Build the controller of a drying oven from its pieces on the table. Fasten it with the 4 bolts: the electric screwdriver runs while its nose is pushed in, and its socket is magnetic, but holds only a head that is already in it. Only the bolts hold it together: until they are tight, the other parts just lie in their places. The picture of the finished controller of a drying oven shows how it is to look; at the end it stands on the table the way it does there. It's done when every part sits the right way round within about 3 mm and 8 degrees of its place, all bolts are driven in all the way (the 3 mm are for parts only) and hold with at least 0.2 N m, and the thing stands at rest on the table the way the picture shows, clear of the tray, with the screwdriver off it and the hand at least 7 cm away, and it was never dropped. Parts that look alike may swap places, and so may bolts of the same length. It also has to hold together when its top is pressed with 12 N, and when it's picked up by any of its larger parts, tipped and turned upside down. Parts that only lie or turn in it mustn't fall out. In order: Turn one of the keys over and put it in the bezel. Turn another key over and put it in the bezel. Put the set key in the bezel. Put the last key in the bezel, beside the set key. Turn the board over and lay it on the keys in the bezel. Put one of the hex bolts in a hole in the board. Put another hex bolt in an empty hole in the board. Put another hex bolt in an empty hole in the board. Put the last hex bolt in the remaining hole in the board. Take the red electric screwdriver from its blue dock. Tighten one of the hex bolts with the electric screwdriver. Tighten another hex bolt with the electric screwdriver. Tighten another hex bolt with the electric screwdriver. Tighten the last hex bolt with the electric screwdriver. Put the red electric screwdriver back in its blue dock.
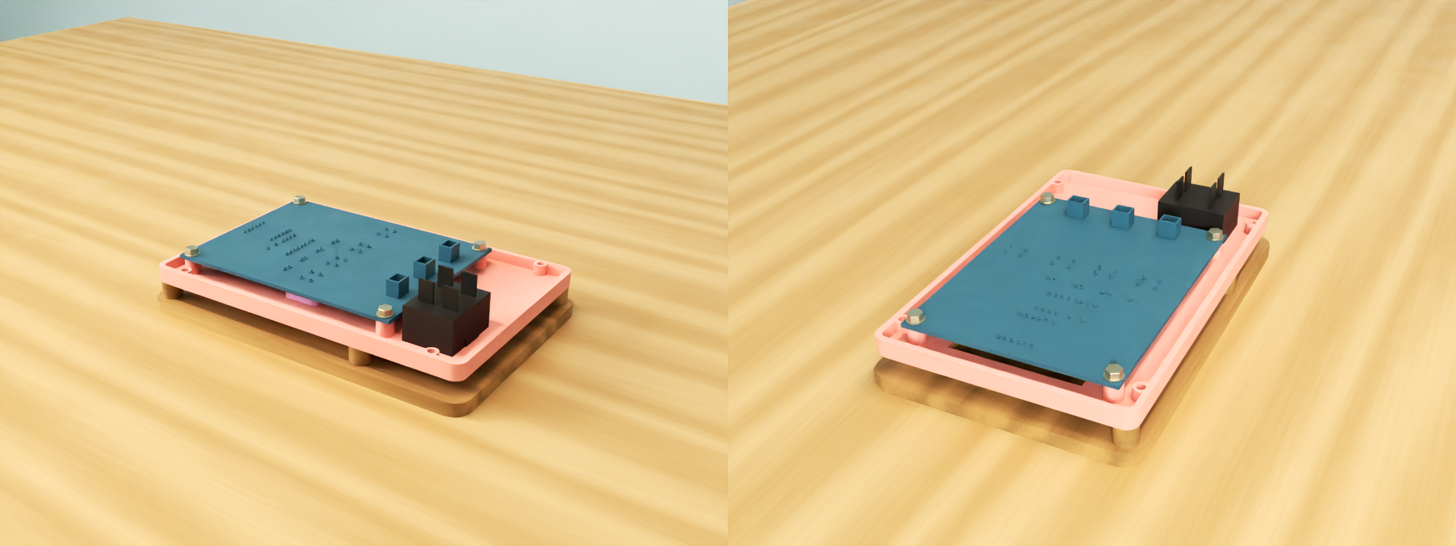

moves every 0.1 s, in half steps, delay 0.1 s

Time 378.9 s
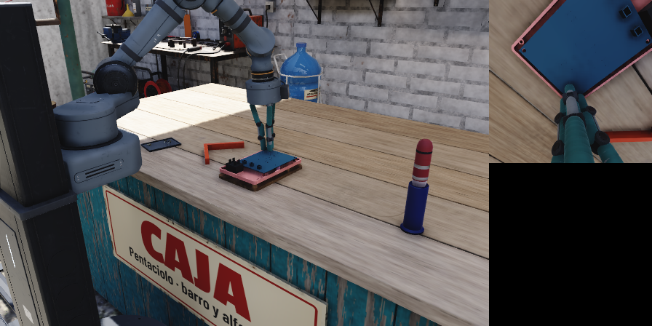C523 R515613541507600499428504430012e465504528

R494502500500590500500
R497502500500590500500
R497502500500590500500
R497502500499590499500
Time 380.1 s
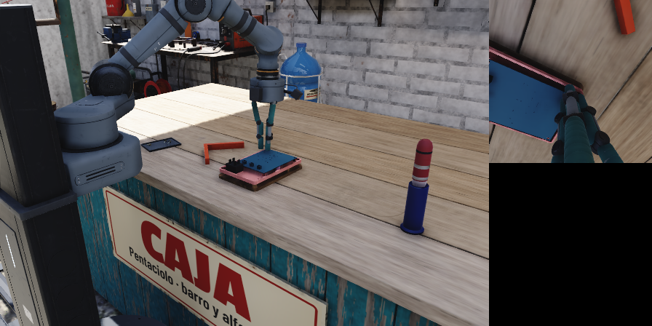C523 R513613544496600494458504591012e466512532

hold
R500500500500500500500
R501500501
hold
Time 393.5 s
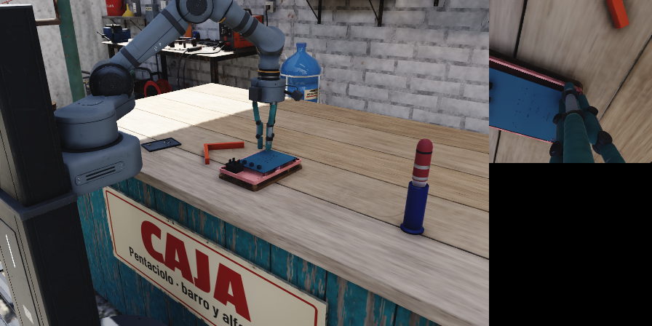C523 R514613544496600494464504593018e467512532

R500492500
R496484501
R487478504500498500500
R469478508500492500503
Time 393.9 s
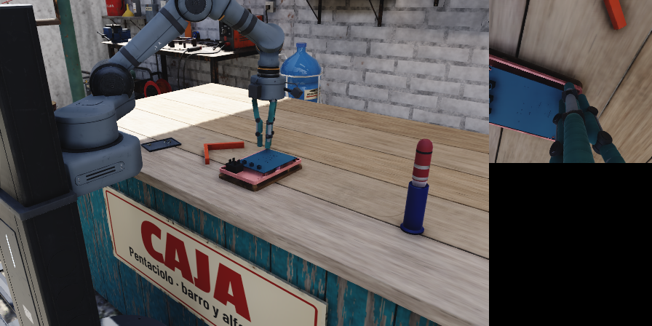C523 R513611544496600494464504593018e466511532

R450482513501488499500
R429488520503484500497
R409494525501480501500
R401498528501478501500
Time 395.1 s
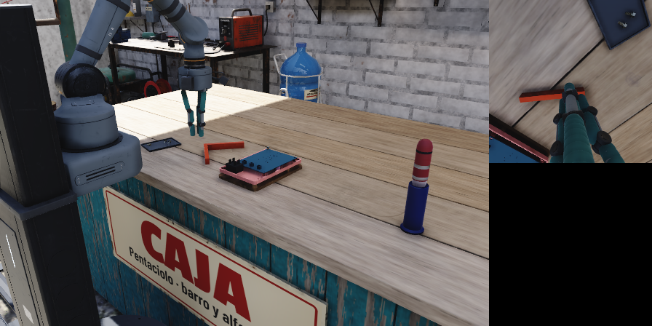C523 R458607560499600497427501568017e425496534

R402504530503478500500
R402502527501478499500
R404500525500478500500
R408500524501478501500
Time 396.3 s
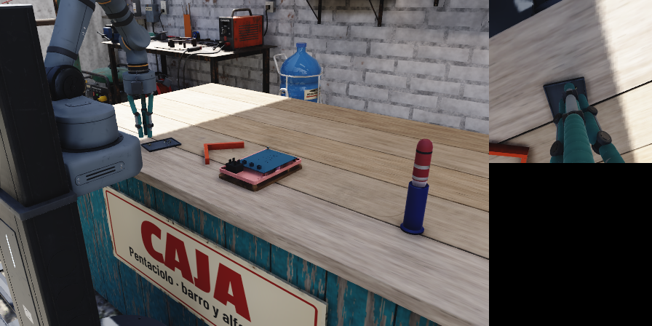C523 R416612573500600500409500540017e398495537

hold
hold
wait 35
R504506501500502500500
R510514504500506500500
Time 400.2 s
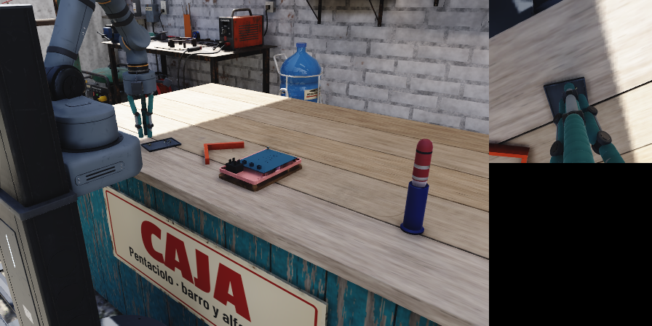C523 R416612573500600500409500540017e398495536

R516524507500510500500
R517530506500514500500
R513530504501510499500
R504524501501506499500e503518508
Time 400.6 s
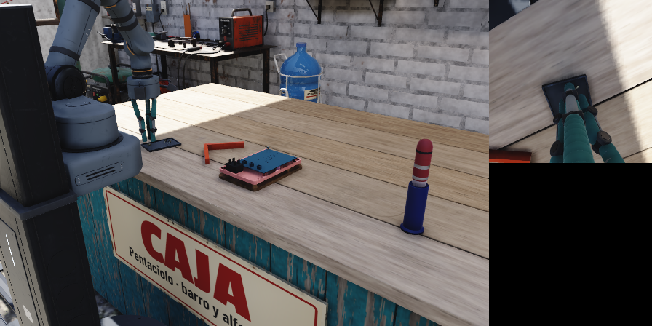C523 R419616574500600499412500547017e401497540

R499516499
R499508501
hold
R499506501500500500491
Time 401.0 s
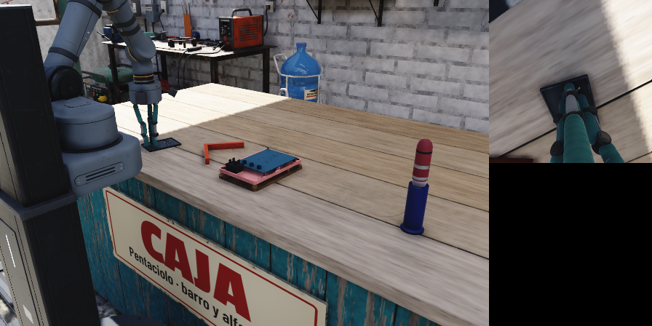C523 R419620574500600500413500549016e402500541

hold
hold
hold
hold
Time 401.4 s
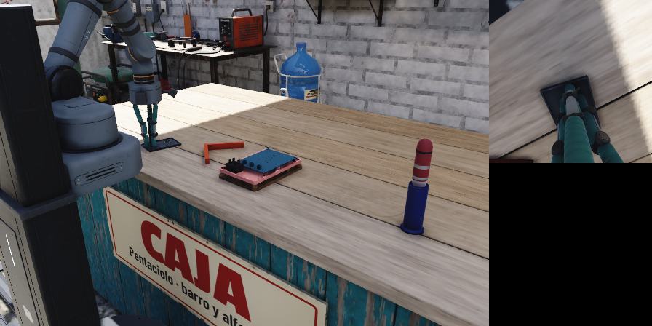C523 R419620574500600500413500549012e402500542

hold
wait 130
R501502501
R501496501
R503488500501496501500
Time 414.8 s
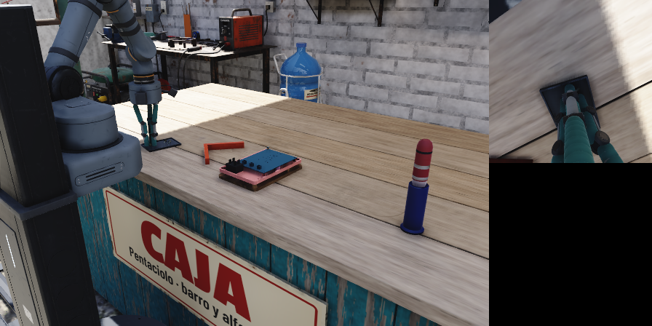C523 R419620574500600500413500549012e402500542

R503478497500488506500
R508476494500478514500
R516482493503466523500
R520490492507456527500
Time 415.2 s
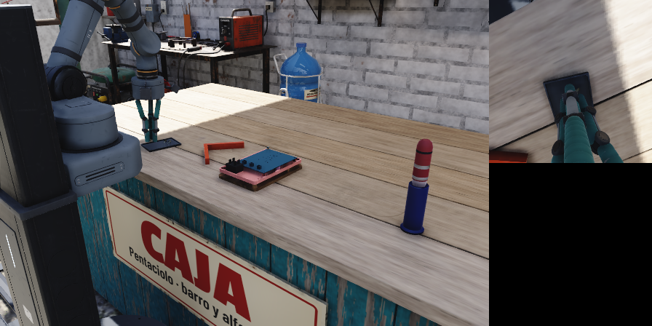C523 R420615573493600500408494538012e404498540

R521494490511450531500
R523496489515448530500
R524498487523446528500
R523498486527446524500
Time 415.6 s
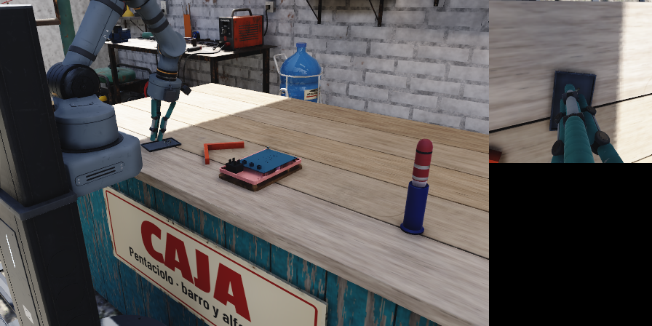C523 R425614571471596503404471500012e418498540

R523496486532450521500e561516490
R523496486535452518500
R523498483540452514500
R524500484544454510500
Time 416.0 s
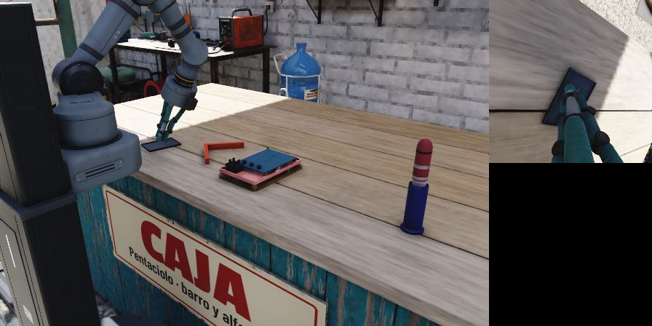C523 R430613568455588512417463457012e432501539

R523498483547456507500
R521496484551458503500
R518498487552462499500
R520500489552464496500
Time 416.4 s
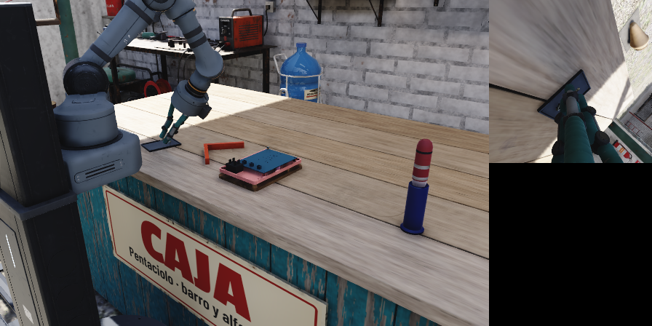C523 R434613564446581524436479427012e444505533

R520498486554466492500
R520496486557470489500
R518498487558472485500
R518498487557474480500
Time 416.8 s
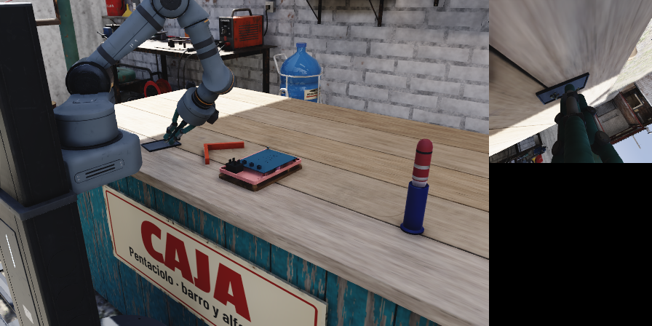C523 R439612561442569544459521411012e454508525

R517498489557478477500
R517498489558482476500
R516498487558484473500
R514498489555486470500
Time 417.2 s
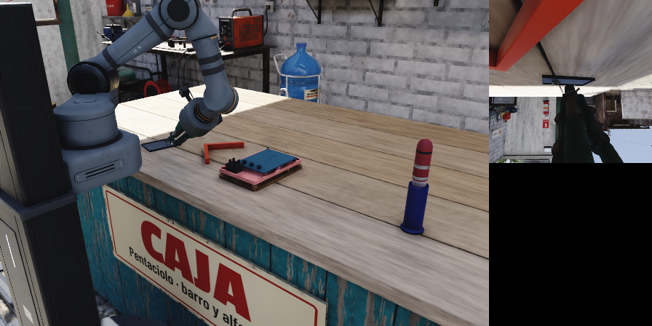C523 R443612559445556562479563425012e462514515

R514498489555490468500
R514500489552492468500
R514506489548494469500
R511512492540496475500
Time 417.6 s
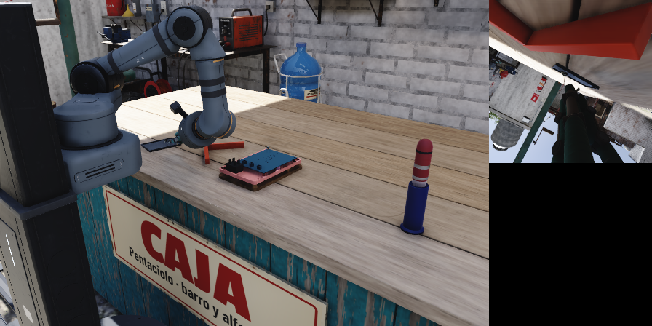C523 R446612556451539578502590456012e468524502

R507520493528498483500
R501526496517498489500
R499526499
R499520501
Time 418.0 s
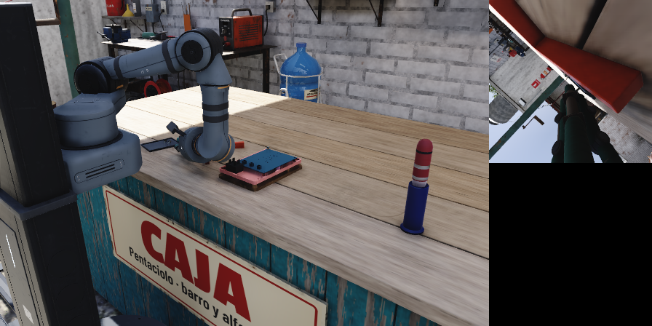C523 R447616555454528584514596475012e474536495

R500514500
R501510499
R501506499
R500502500500500500514
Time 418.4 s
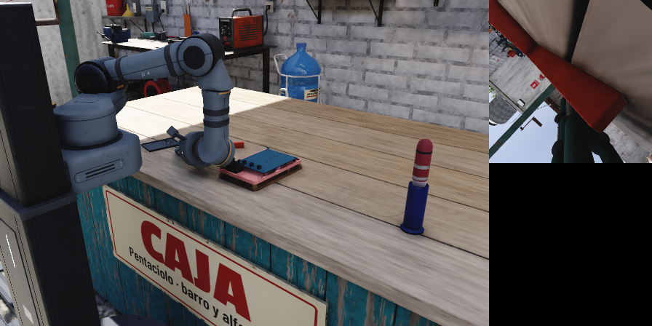C523 R447619555454529584514596474012e475539495

R500502500500500500507
R500500500
hold
hold
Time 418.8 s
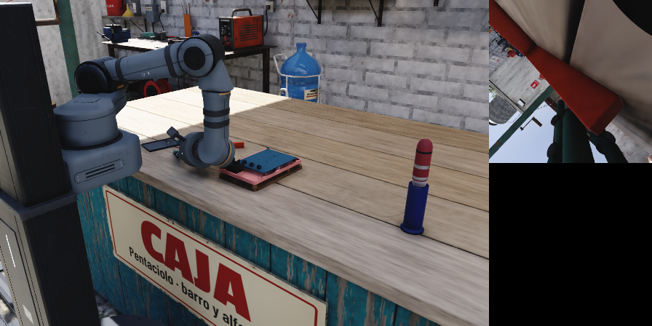C523 R447619555454529584514596474026e475539495

hold
hold
R500500500500502500504
hold
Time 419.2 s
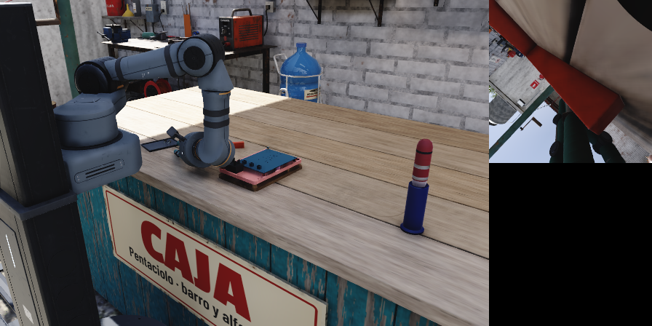C523 R447619555454529584514596474019e475539495

R500500500500500500500
hold
hold
hold
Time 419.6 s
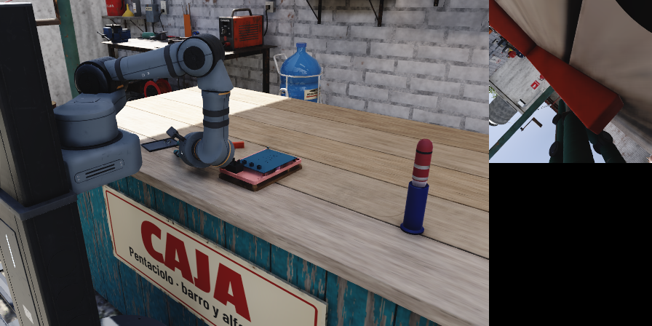C523 R447619555455529584514596474020e475539494

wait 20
R501498496
R504494493
R507488490
R506480489497500497500
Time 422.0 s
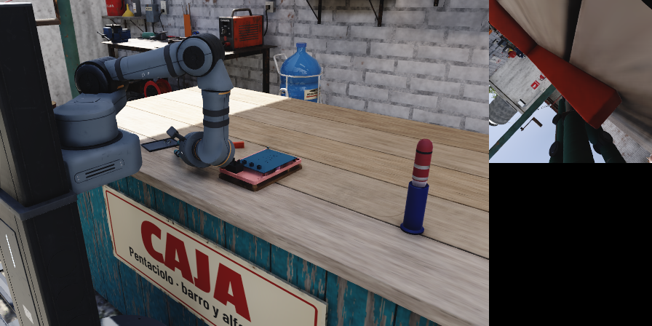C523 R448619555455529584514596474020e475538494

R504470490493498493500
R503462494486496486500
R501458499477496480500
R500458503472496474500
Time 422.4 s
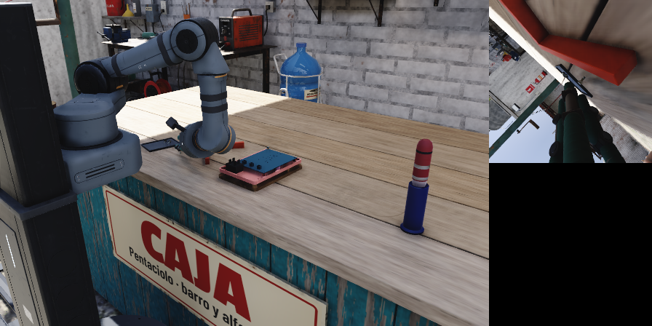C523 R449612552456537582520593469020e470527495

R499460504466492469500
R497468506462490467500
R497478508459490467500
R496488507459490467500
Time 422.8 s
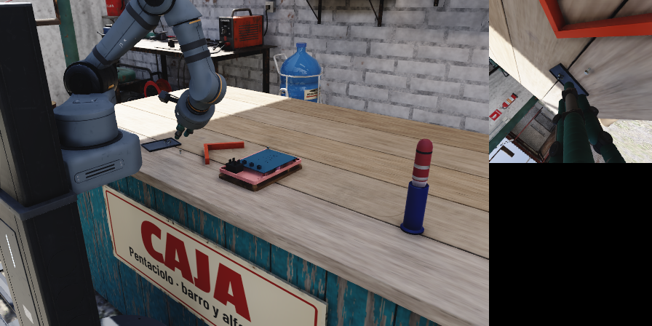C523 R449604553464566566541575448020e449503507

R497496508460488469500
R497504508459488470500
R499512510458488472500
R499522510458488472500
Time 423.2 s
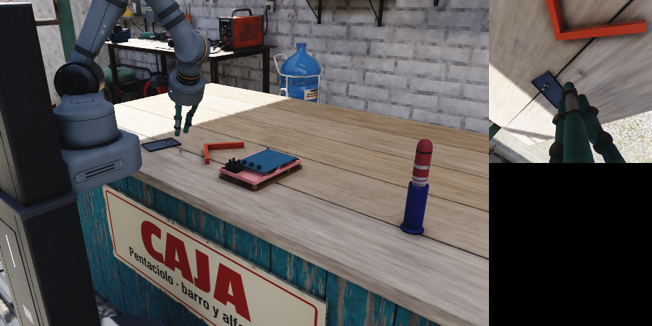C523 R448603554476587543559548435020e427492518

R497530508459488473500
R499532507466490477500
R500534506473492482500
R500530506482494487500
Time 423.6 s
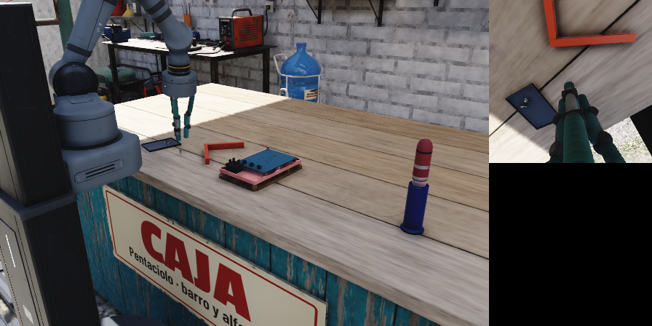C523 R448608556492599512572514432020e418492528

R500522503490498493500
R500512500
R499504499500500500500
hold
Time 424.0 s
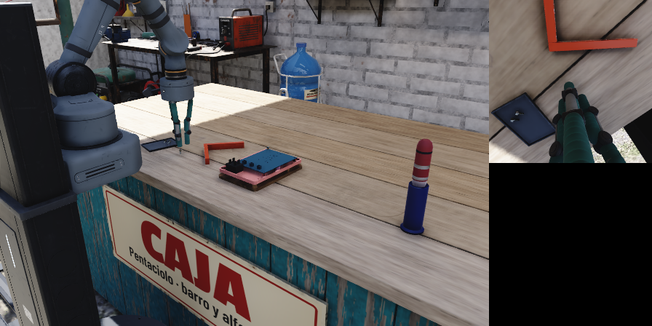C523 R448614557500600500574500433020e418494533

R500500500
hold
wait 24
R500502500
R500506503
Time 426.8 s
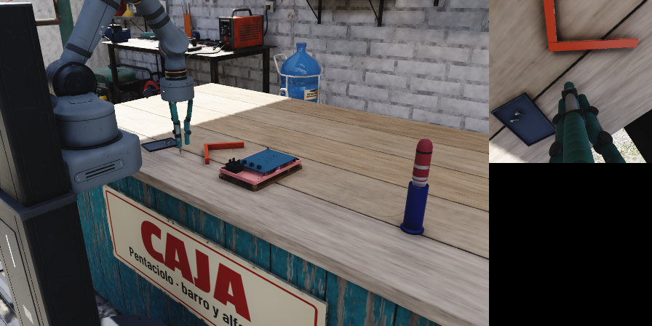C523 R448614557500600500575500433020e419494533

R503512503
R501518501
R501520499
R501516499
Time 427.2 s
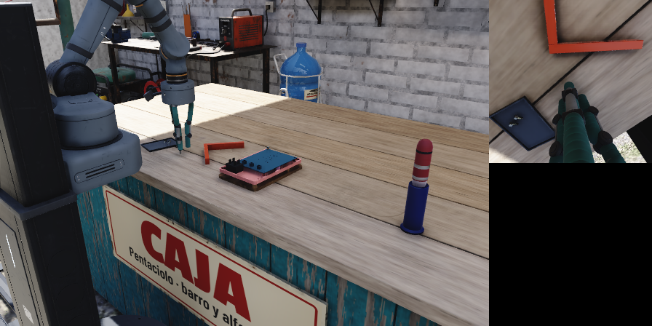C523 R448617558500600500574500433020e420496534

R500512500
R500510500
hold
hold
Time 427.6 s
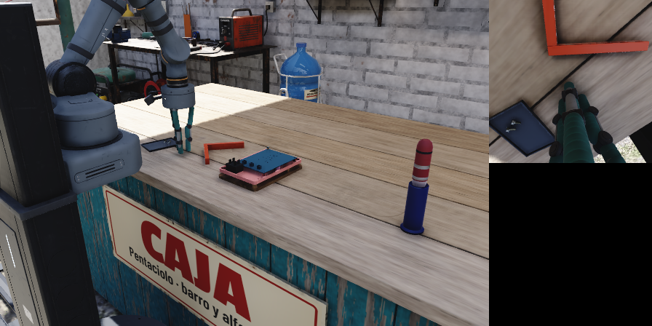C523 R448619558500600500575500433020e422497536

R500500500
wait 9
R500500500500500500488
hold
hold
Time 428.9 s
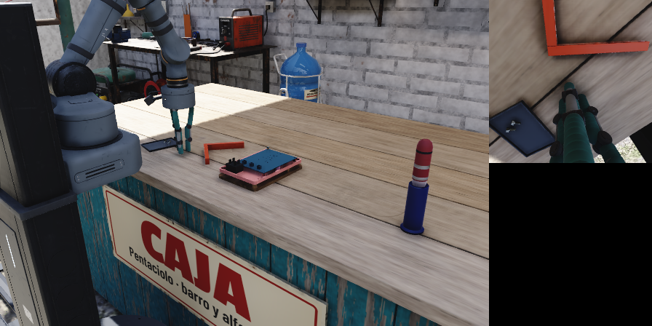C523 R448619558500600500575500433014e422497536

hold
hold
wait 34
R500498500
R500494500
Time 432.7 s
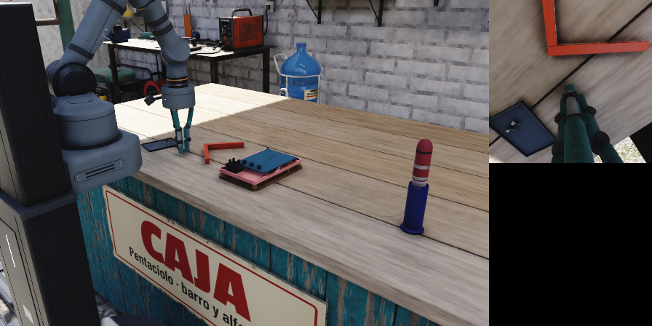C523 R448619558500600500575500433012e422497536

R501488499499498501500
R508480497496494504500
R521474496493490507500
R538474490489480514500
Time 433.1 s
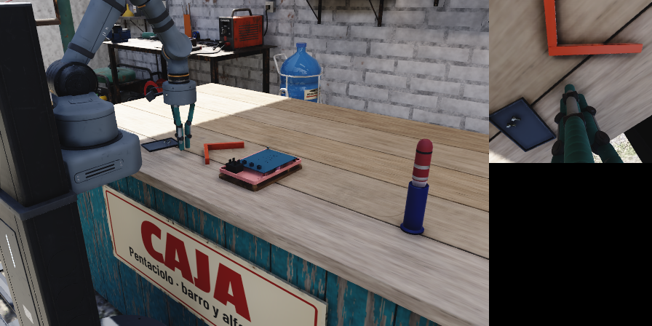C523 R450616557498600498577500436012e422496535

R552478485483470520500
R569484479480462525500
R578492476483458528500e598540530
R583496473487456527500
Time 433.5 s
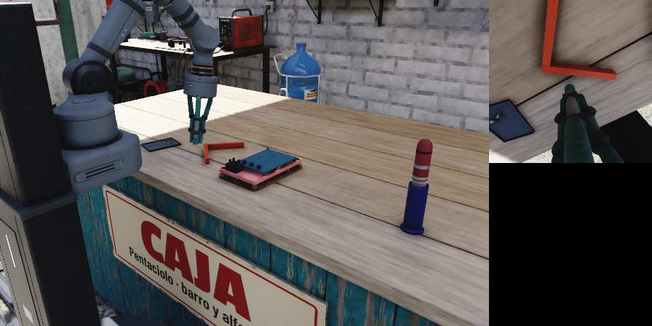C523 R462611553485597484589506455012e435499539

R585498469491454525500
R589496470496454524500
R592494470500454523500
R591492469507452518500
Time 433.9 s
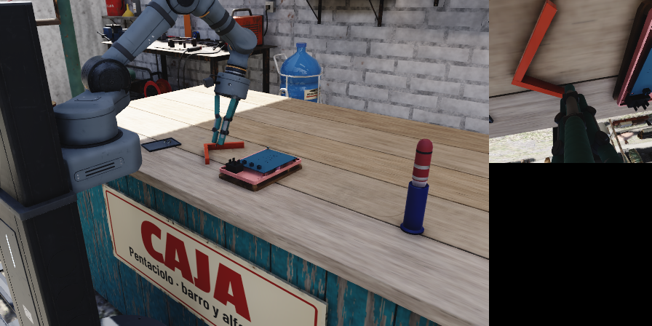C523 R481610547474592471596523487012e456507543

R586492468513452516500
R588490466517452511500
R591490463520452509500
R592488462523452503500
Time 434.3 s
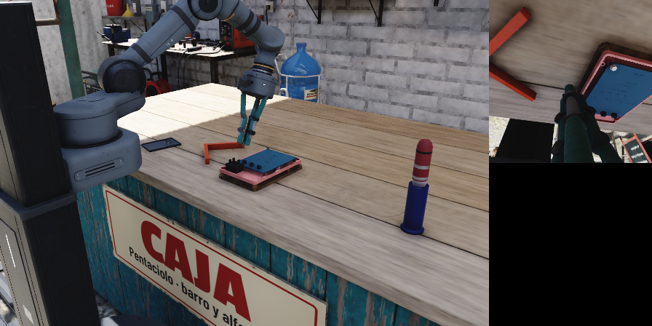C523 R500608540474592471591533525012e472511539

R591486463527452496500
R591486466531450489500
R586488468533450485500e507482445
R576496472531456483500
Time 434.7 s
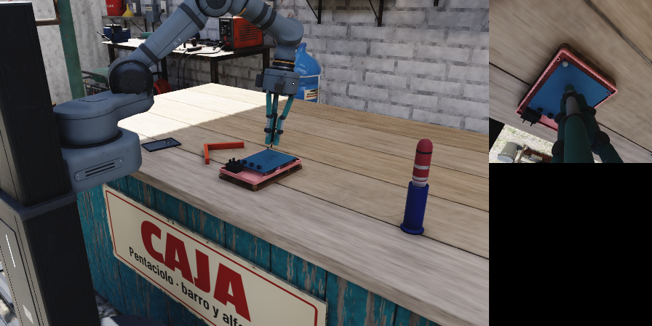C523 R520605532487598483576521562012e479509529

R562506477525466483500
R542516486518476487500
R525522492511486492500
R511518497506494494500
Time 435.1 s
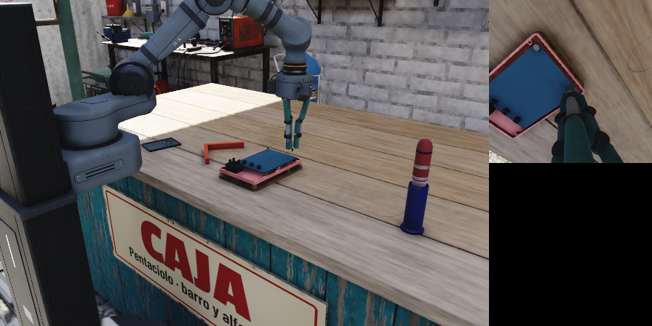C523 R532607528499600498560502580012e481507519

R503512500
R499506501
hold
R500500500
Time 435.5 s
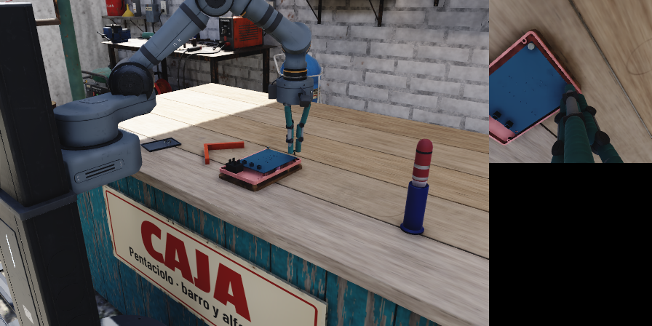C523 R533609528500600500559500581012e482507518

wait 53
R500502500499500501500
R501504499499500504500
R503506500499500504500
R501508501499500504500
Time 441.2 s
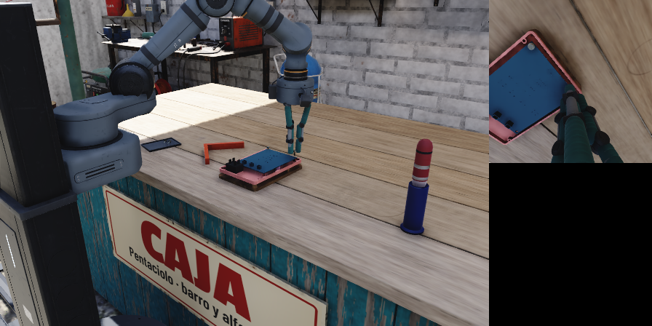C523 R533610528499600499559501581012e483508519

R499508501
R500506500
R501504499
R500504500
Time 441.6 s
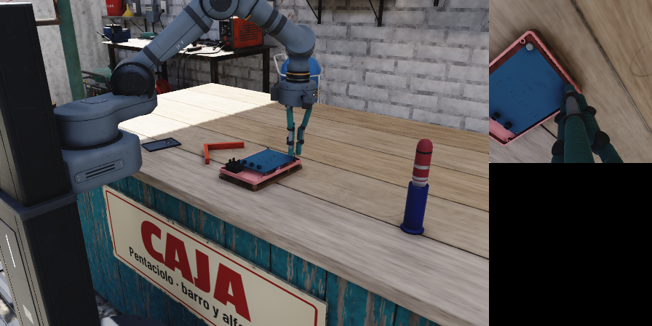C523 R533611528497600498559503581012e484510519

hold
R499502501
hold
hold
hold
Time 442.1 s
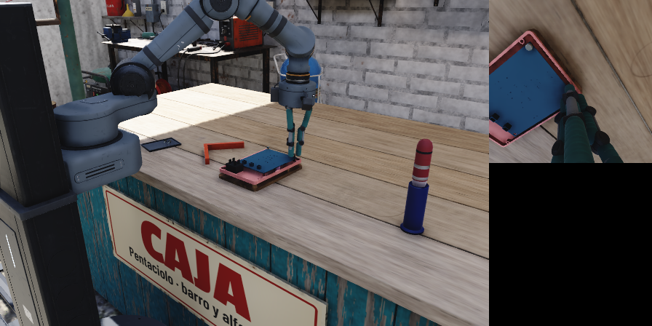C523 R533612528497600499559503581012e484510519

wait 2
R500502500
hold
R500504500
R500504500
R499504501
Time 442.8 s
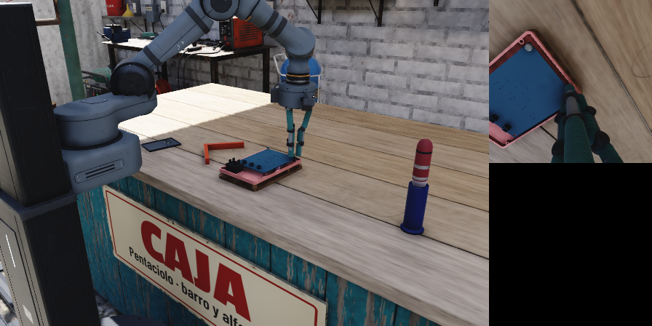C523 R533613528497600499559503581012e485510519

R499504501
hold
hold
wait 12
R500502500501504501500
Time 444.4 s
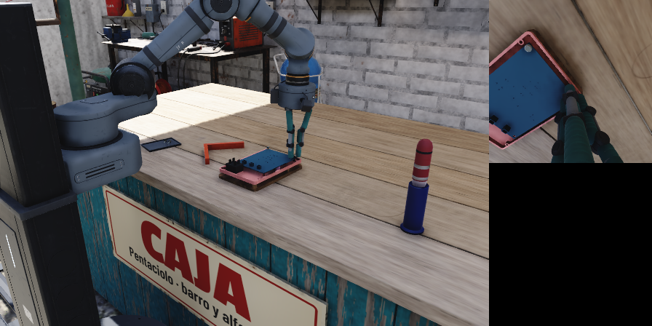C523 R533613528497600498559503581012e485510519

R500502500501516501500
R501502501500536500500
R504502501499560501500
R504502501499578501500
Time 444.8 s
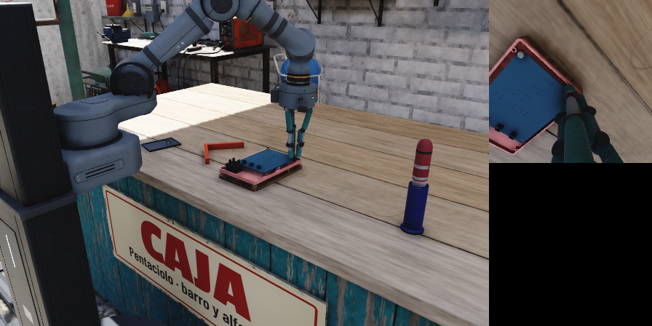C523 R534613528497600499573503568012e485511519

R504504499500586500500
R504504499501590499500
R503504497500590500500e494512497
R504504496501590501500
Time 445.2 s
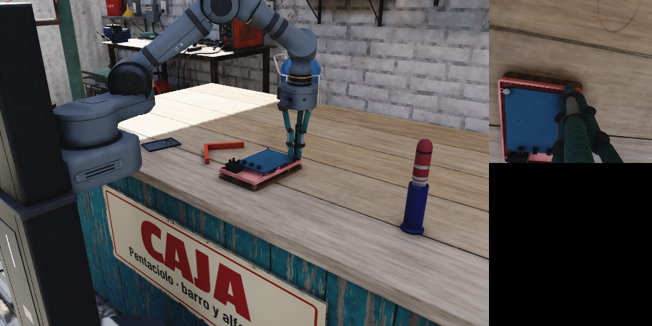C523 R535613528498600502599502510012e485512518

R503504497501592501500
R501504496500592500500
R501504496499592501500
R500504494500590500500
